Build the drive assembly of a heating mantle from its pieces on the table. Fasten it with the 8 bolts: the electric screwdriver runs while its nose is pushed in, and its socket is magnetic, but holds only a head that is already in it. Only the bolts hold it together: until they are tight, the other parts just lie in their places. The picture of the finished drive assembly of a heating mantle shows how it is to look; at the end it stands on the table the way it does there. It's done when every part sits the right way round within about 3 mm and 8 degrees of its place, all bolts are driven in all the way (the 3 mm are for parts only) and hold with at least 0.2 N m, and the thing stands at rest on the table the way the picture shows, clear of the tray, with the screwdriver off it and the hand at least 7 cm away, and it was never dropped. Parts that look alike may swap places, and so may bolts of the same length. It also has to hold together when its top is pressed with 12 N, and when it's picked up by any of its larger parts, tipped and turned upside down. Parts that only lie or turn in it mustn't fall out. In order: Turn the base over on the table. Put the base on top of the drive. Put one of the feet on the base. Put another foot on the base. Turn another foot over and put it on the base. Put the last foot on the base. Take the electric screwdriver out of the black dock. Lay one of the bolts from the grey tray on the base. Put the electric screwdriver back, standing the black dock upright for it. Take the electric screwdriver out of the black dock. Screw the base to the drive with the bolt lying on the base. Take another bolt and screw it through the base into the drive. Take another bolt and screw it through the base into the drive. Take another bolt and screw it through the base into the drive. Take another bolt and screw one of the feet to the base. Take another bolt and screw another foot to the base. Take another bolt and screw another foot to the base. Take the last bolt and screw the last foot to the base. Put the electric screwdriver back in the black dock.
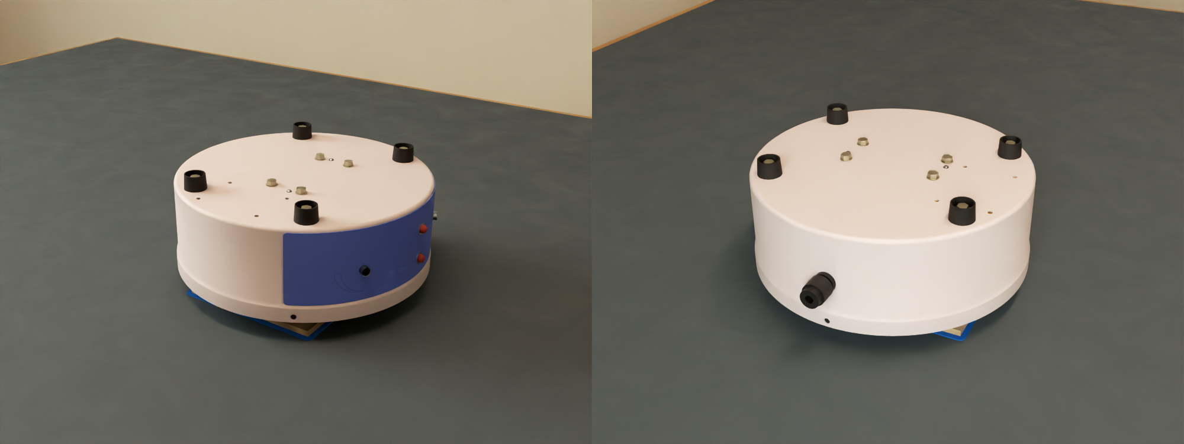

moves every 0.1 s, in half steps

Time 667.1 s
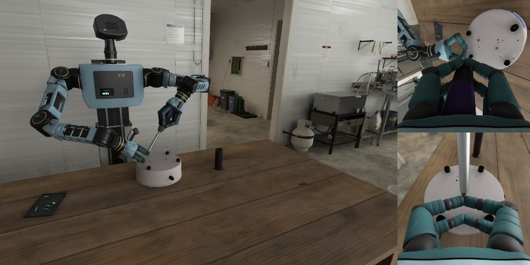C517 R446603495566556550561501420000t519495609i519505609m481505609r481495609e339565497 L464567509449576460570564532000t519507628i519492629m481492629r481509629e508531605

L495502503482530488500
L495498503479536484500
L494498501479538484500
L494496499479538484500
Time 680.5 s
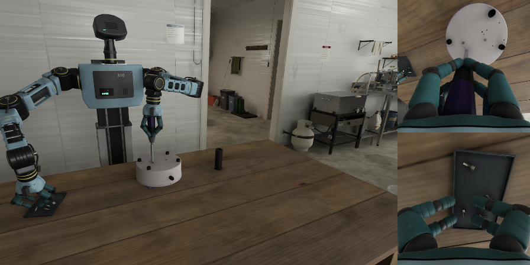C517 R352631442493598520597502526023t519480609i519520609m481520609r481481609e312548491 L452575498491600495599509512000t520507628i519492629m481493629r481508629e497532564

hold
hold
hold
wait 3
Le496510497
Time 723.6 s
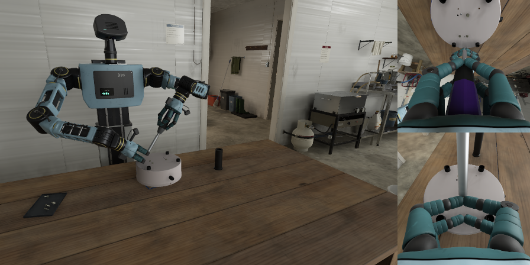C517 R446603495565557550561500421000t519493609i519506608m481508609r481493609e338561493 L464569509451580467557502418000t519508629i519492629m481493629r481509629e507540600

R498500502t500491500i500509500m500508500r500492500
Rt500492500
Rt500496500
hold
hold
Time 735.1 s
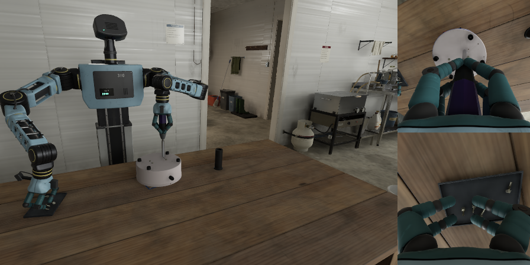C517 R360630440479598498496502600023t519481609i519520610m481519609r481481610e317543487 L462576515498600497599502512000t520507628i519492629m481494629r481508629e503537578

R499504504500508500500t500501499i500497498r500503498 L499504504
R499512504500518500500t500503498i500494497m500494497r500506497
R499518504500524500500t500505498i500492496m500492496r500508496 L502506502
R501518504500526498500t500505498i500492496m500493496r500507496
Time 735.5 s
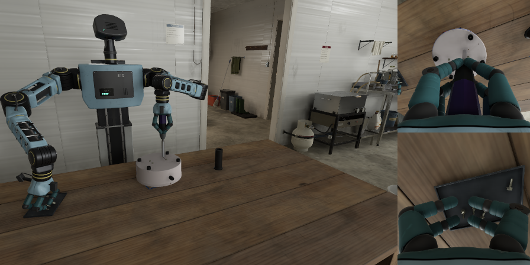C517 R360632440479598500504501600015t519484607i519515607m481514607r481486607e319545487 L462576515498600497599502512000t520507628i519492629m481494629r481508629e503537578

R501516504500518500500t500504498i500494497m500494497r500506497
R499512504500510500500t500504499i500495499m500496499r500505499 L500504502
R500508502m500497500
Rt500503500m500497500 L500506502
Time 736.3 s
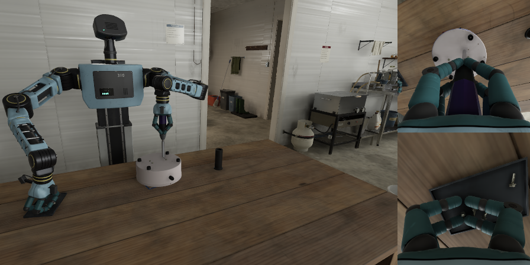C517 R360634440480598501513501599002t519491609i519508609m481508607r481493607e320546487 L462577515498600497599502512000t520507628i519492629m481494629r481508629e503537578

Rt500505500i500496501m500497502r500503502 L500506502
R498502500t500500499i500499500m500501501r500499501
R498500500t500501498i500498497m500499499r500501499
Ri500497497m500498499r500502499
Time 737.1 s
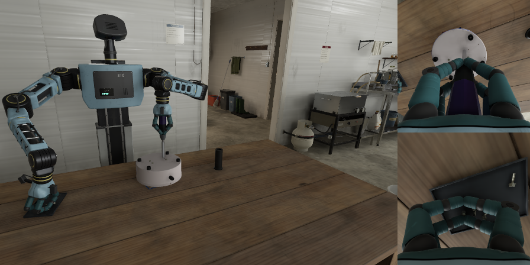C517 R360634440480598501513501599000t519493608i519506608m481506607r481495607e320546487 L462578515498600497599502512000t520507628i519492629m481494629r481508629e503538579

hold
Re501512506 L500506502
hold
hold
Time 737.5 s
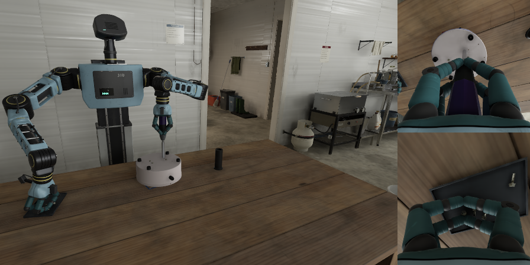C517 R360634440480598502513501599000t519493608i519506608m481506607r481495607e320547488 L462578515498600497599502512000t520507628i519492629m481494629r481508629e503538579

hold
hold
L500506502
hold
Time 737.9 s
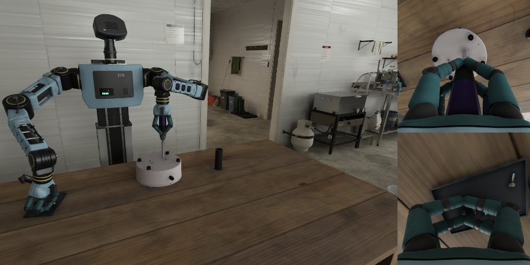C517 R360634440479598501513501599000t519493608i519506608m481506607r481495607e320547488 L462578515498600497599502512000t520507628i519492629m481494629r481508629e503538579

hold
hold
hold
L500506502
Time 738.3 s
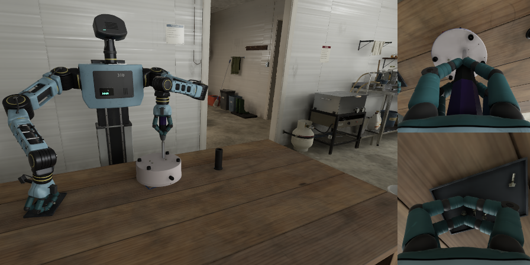C517 R360634440480598501513501599000t519493608i519506608m481506607r481495607e320547488 L462578515498600497599502512000t521506628i519491629m481496628r481509629e503538579

Lr500477487
R500494502 Lt498489495i500523487m500518489r500477487
R498486502
R498480502i500497498
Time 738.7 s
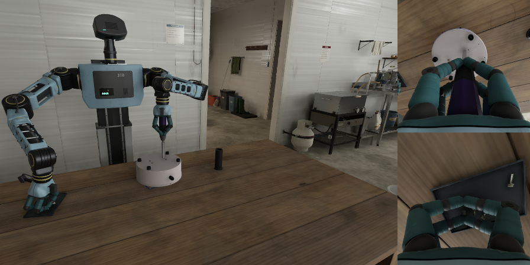C517 R360633440479598501513501599000t519493608i519506608m481506608r481495608e319547488 L462578515498600497599502512000t521506628i519492629m481496628r481509629e503538579

R500476502t500502499i500496498m500497498r500503498
R500482502t500503498i500495497m500496497r500504497 L499506504
Ri500495497m500495497
Rt500504498r500505497
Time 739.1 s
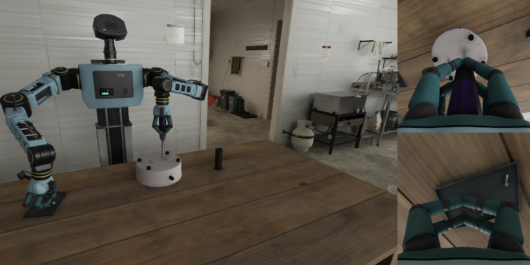C517 R359630440479598501513501599000t519493608i519505608m481506608r481495608e318546488 L462578515498600497599502512000t521506628i519492629m481496628r481509629e503538579

Ri500494496m500494496r500506496 L502506502
Rt500504497m500494495
Rt500504497i500493495m500493495r500507495
Rm500492494r500507494
Rt500505497i500492494r500508494
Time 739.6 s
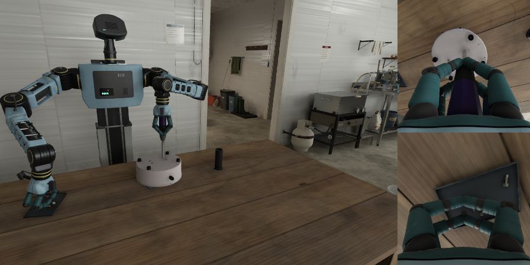C517 R359631440479598502513501599000t519494608i519505608m481506608r481495608e318546488 L462579515498600497599502512000t521506628i519492629m481496628r481509629e503538579

Rt500505496m500491493r500508493
Ri500491493r500509493
Rt500506495m500490492r500509492
Ri500490492r500510491
Rm500489491
Rt500507495i500489491m500489490r500511490
hold
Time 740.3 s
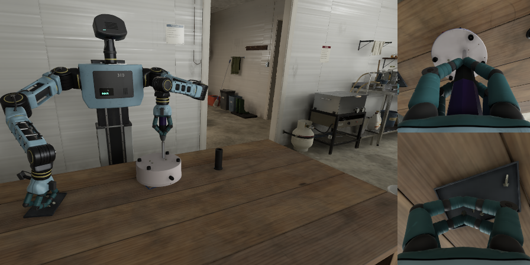C517 R359631440479598502513501599000t519494607i519504608m481506608r481495608e318546488 L462579515498600497599502512000t521506628i519492629m481496628r481509629e503538579

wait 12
L500508502t499489495i500523488m500518490r500477488
Lt499495498i500515493m500510495r500485493
Lt499505501i500500499m500496500r500500499
Lt499512503i500491502m500487503r500509502
Lt499513503i500489502m500486503r500510502
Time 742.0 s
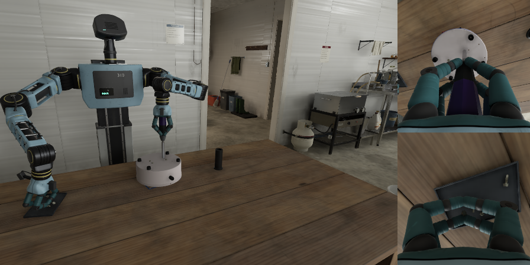C517 R359631440479598502513501599000t519494607i519504608m481506608r481495608e318546488 L462579515498600497599502512002t521509629i519490629m481493628r481510629e503538579

Lt498513503i500489502m500484503r500511502
Lt498508501i500490502m500485503r500508501
Lt499501500i500496500m500494501r500502500
Lt499498500i500501500m500501500
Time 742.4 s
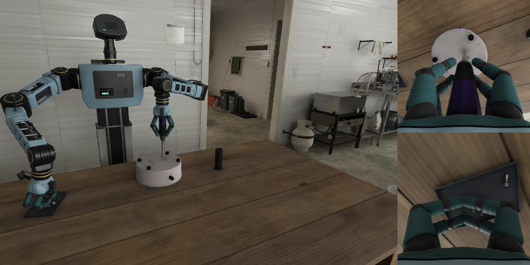C517 R359631440479598502513501599000t519494607i519504608m481506608r481495608e318546488 L462579515498600497599502512026t519521631i519479631m481478632r481520631e503538579

Lt500497500
hold
Lr500499500
L501504504m500501500
L502500502
L502494502t500499500m500501500r500499500
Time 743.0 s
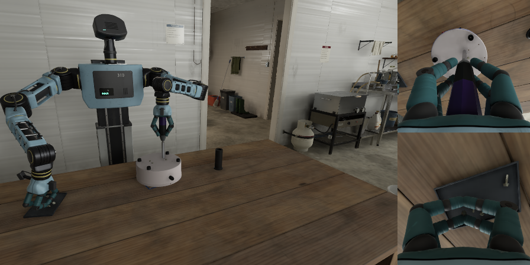C517 R359631440479598502513501599000t519494607i519504608m481506608r481495608e318546488 L462579515498600497599502512021t519519631i519481631m481481631r481519631e503538579

L500490500
L498490502500498500500
L500492502500488500500
L499496504502478498500
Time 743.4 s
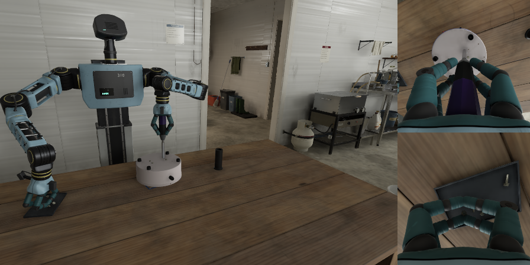C517 R360631440479598502513501599000t519494607i519504608m481506608r481495608e318546488 L462577514498600497599502514020t519518631i519482631m481482631r481518631e503537578

L501498504502472498500
L501500504502474498500
L502500502502482498500
hold
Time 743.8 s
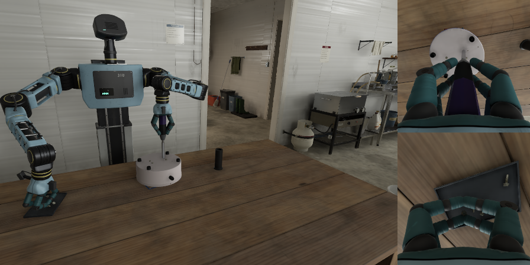C517 R360630440479598502513501599000t519494607i519504608m481506608r481495608e318546488 L462577515499600499596501529020t519518631i519482631m481482631r481518631e503538578

L500500502
hold
hold
hold
hold
L500500502
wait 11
Li500501500m500501500
L500500502
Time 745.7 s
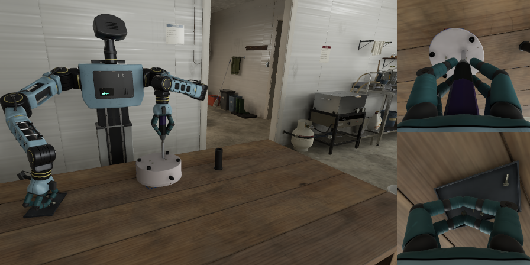C517 R360631440479598502513501599000t519494607i519504608m481506608r481495608e318546488 L462577515500600499595501530020t519518631i519482631m481482631r481518631e503538577

L500502502t500498500r500499500
Lt500497499i500504499m500504499r500496499
Lt500492497i500512496m500512496r500488496
L499500504t500487495i500519492m500520492r500480492
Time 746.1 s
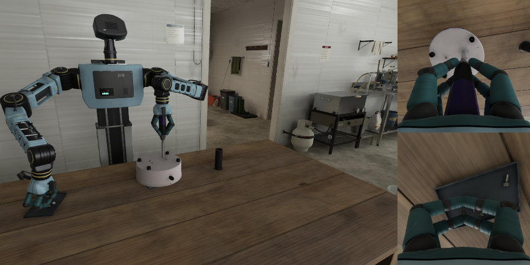C517 R360631440479598502513501599000t519494607i519504608m481506608r481495608e318546488 L462577515499600499595501530012t519514630i519485630m481485631r481515630e503538577

Li500518492m500519492r500482492
Lt500491496i500516492m500517492r500482492
Lt500488495i500521489m500523488r500476488
hold
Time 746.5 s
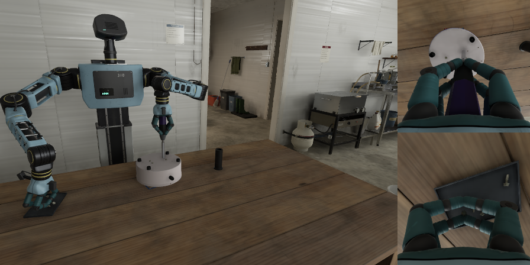C517 R360631440479598502513501599000t519494607i519504608m481506608r481495608e318546488 L462578515499600499595501530001t519508628i519490629m481489629r481511629e503538578

Li500521489
Lt499489495i500521489m500522488r500477488
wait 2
Lt499488495m500523488
hold
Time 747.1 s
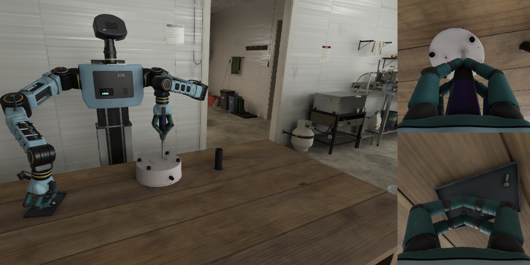C517 R360631440479598502513501599000t519494607i519504608m481506608r481495608e318546488 L462578515499600499595501530000t519507629i519491629m481490629r481510630e503538578

Lt499488494i500522488
Lr500477487
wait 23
R507492507500492498500 L500490502
R516484513505480497500 L500474502
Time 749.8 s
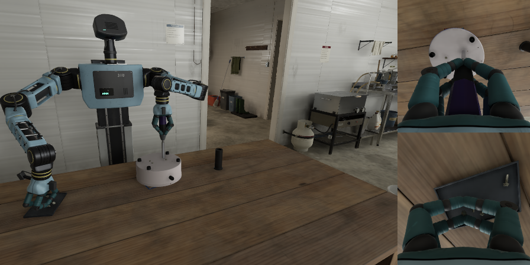C517 R360630440480598501512501599000t519494607i519504608m481506608r481495608e318545488 L462577515499600499595501530000t519507629i519491629m481490630r481510630e503538578

R532470523509458496500 L507456503500496500500m500523487e505472497
R548460534512438492500 L519444508498492500500
R561454542514422491500 L537442511498484500500
R570452548516412489500 L553446512500478500500e515458527
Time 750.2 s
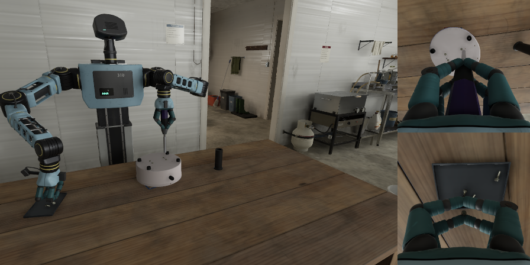C517 R366625445482598501485496599000t519494607i519504608m481505608r481495608e317543487 L464571515500600498594501533000t519507629i519491629m481491629r481510630e504533579

R574452547516408489500 L555456511500478500500
R576452547515408487500 L547466509500482500500
R576458547513408486500 L529480508
R575464545513408486500 L513488505500494498500
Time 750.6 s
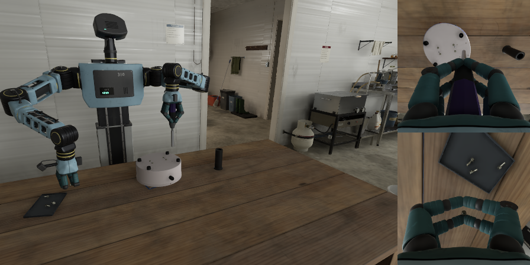C517 R381616455489599502429491570000t519494607i519504608m481505608r481495608e320540486 L474563517499600498590501544000t519507629i519492629m481491629r481510629e506528583

R571470542512408488500
R565472541511408486500
R561474540509408485500
R559476542507408485500
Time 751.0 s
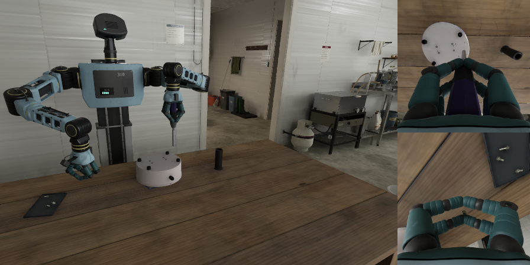C517 R392611462495600505402494519000t519494607i519504608m481505608r481495608e325539485 L474563517500600498589501546000t519507629i519492629m481491629r481510629e506528583

R561478542507406485500
R561478540505406485500
R563480541503406484500
R563484541503408484500
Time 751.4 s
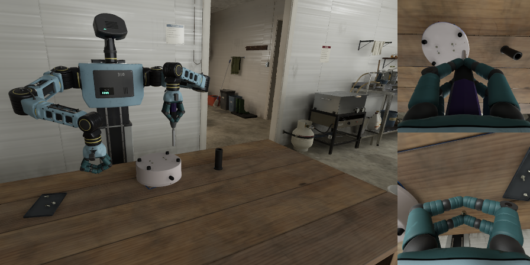C517 R403607469501600507407503462000t519494607i519504608m481505608r481495608e331539484 L474563517500600498589500545000t519507629i519492629m481491629r481510629e506528583

R563486541501408484500
R561488540501408484500
R559488540500408482500
R560490538498408481500
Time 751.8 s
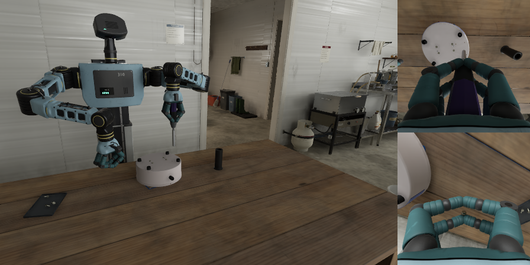C517 R414605476505599510443511418000t519494607i519504608m481505608r481495608e338539484 L474563517500600498589500545000t519507629i519492629m481491629r481510629e506528583

R562488537498406481500
R564486537495406483500
R561486540493408482500
R559488542492408480500
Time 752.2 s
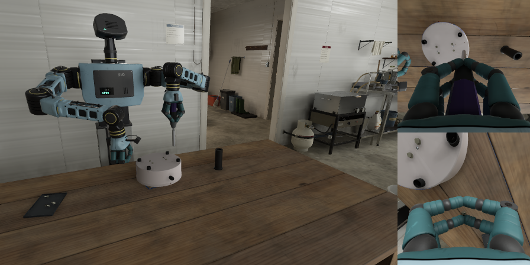C517 R425603482510599512498512401000t519494607i519504608m481505608r481495608e346539485 L474563517500600498589500545000t519507629i519492629m481491629r481510629e506528583

R559494542493414482500
R559500542493424484500
R559510544494438487500
R559518544494450489500 L498496502
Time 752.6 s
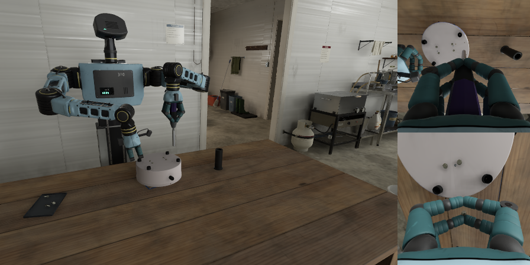C517 R436603488513598513546506411000t519494607i519504608m481505608r481495608e355539488 L474563517500600498589500545000t519507629i519492629m481491629r481510629e506528583

R548522538496466491500
R528520524497482495500
R510520512499492496500
R501520506
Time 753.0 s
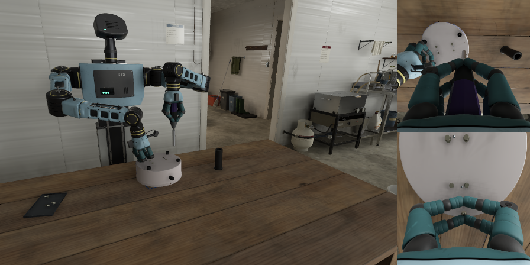C517 R443607493514598514560503420000t519494607i519504608m481505608r481495608e361541490 L474563517500600498589501545000t519507629i519492629m481491629r481510629e506528583

R499520504
R502518502
R502514502498498500500t500505496i500491493m500491492r500509492
Rt500500499i500499497m500498497r500502497
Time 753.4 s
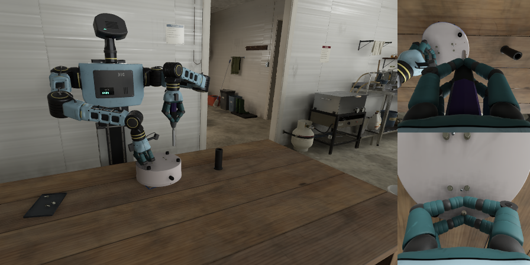C517 R444611493515598514560502420000t519494607i519504608m481505608r481495608e362543491 L474563517500600498589501545000t519507629i519492629m481491629r481510629e506528583

Rt500494501i500507501m500506500r500494500
Rt500492501i500509501m500509501r500491501
Ri500508502m500509502r500491502
Rt500497501m500505501
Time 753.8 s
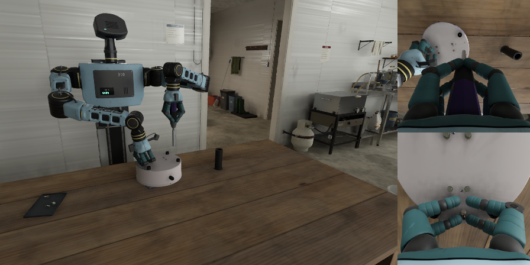C517 R444611493515598513561502421007t519488608i519511608m481511608r481489608e362543492 L474563517500600498589501545000t519507629i519492629m481491629r481510629e506528583

hold
Rr500499500
R491496496
R480494488
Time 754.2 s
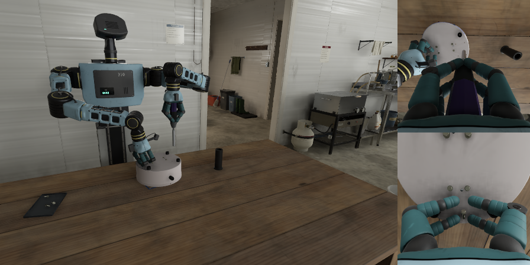C517 R443611493515598513561502421012t519486609i519514609m481514609r481486609e362543491 L474563517500600498589501545000t519507629i519492629m481491629r481510629e506528583

R469494480
R462498476
R464502477
R471508482
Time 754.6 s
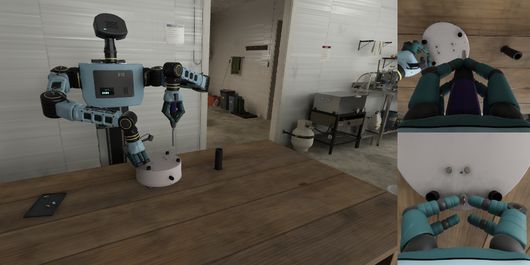C517 R438611489515598513561501421012t519486609i519514609m481514609r481486609e356542489 L474563517500600498589501545000t519507629i519492629m481491629r481510629e506528583

R482508490
hold
R496500499
hold
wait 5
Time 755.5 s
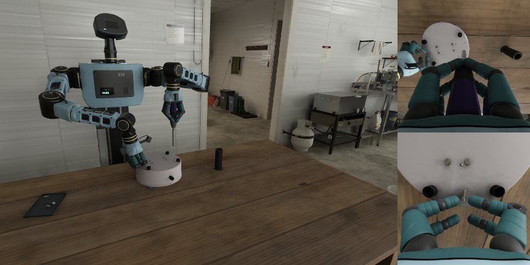C517 R436612488515598513561502421012t519486609i519514609m481514609r481486609e355543489 L474563517500600498589501545000t519507629i519492629m481491629r481510629e506528583

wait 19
Rt500501500i500499500m500499500r500501500
R500502502
R501504504
R501508504500498498500
R499508504
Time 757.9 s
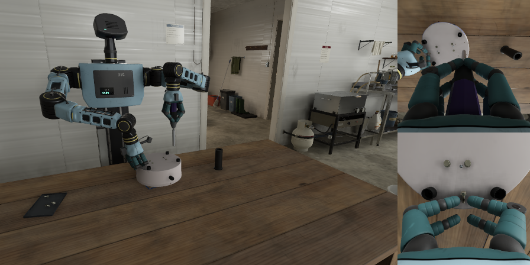C517 R437613488515598514561502421010t519487609i519513609m481513609r481486609e355543489 L474563517500600498589501545000t519507629i519492629m481491629r481510629e506528583

R498506502
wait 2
R498500502t500500501i500500501m500499500r500501500
Rt500504501i500496501m500495500r500505500
hold
